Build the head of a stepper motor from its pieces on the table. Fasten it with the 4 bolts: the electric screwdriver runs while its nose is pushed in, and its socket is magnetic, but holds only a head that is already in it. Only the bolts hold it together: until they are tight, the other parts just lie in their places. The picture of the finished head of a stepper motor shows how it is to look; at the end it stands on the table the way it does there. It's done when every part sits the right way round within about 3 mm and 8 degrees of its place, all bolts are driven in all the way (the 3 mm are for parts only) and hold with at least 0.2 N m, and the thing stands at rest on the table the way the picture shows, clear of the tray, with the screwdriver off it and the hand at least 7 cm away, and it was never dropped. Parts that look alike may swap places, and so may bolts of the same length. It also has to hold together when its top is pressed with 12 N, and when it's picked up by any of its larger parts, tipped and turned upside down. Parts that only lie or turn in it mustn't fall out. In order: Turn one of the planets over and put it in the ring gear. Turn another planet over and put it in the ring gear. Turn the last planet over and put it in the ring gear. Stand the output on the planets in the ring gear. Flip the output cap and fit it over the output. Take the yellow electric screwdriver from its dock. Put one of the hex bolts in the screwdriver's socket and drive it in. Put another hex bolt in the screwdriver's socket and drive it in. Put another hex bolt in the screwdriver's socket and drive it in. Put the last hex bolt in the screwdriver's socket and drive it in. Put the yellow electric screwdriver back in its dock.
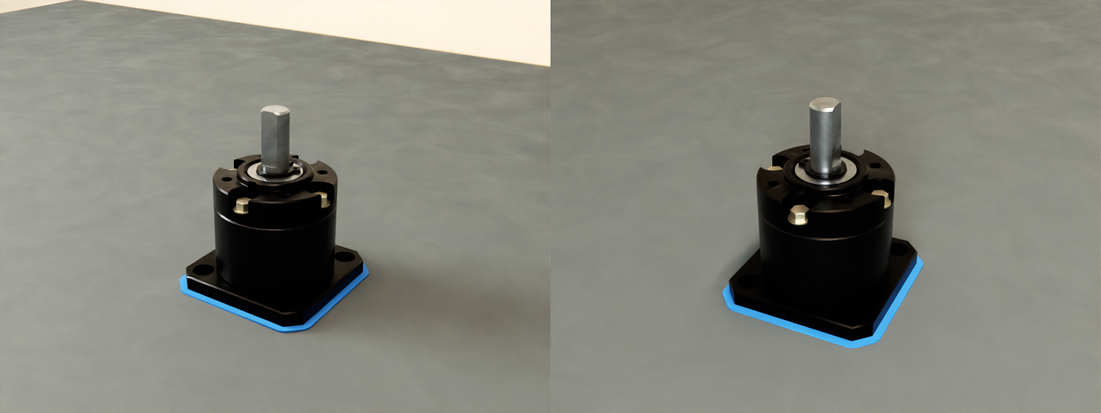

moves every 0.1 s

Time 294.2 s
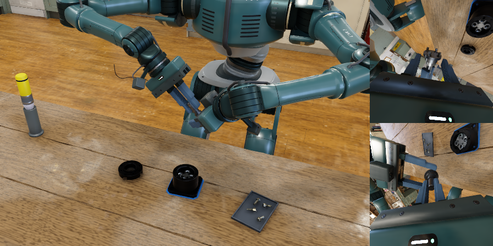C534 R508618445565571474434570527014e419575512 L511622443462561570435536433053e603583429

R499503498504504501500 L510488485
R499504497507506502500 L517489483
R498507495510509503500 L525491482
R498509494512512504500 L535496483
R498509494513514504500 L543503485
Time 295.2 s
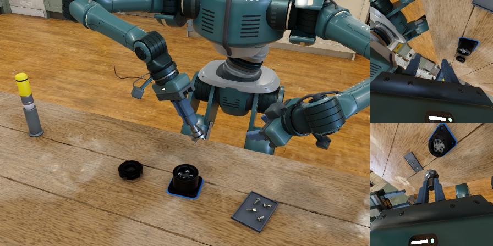C534 R506627439545587482447543573014e427567501 L548622429461561570435535433053e628581436

R498509494510516505500 L524504495
R497509493510516506500 L513503497
R497508493510516506500
R497508492509516506500 L501501499
R497509493509517506500
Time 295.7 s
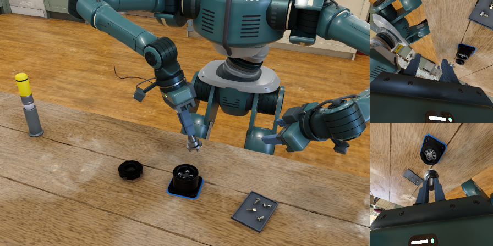C534 R505632436531594487468523592014e434564493 L554623427462561570435536433053e631581438

R497508493508517506500 L500500500
R497508494507517507500e517491487
R497508494507517507500
R498508494507517507500
R498508494506518508500
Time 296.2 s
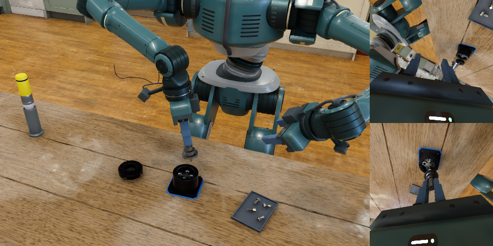C534 R503636432516598494496507600014e443561487 L555623427462561570435536433053e631581438

R498508494505517508500
R497509494504517508500
R497510495504515507500
R498511496503512506500
R500512497502509504500
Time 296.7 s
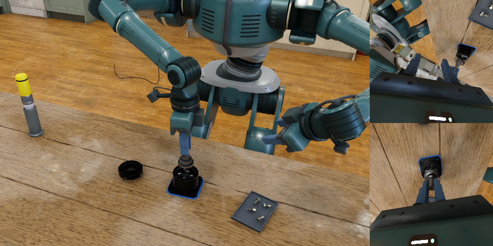C534 R502642430502600499524501597014e452561481 L554623427462561570435536433053e631581438

R500510498
R500506500
R500503500500500500500
hold
R500499500
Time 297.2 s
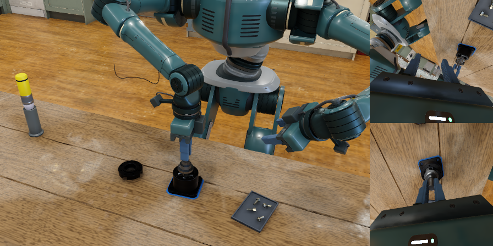C534 R502645429500600500528500596014e454563480 L554623427462561570435536433053e631581438

hold
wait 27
R500500500
R500501500
R500502500
R500503501
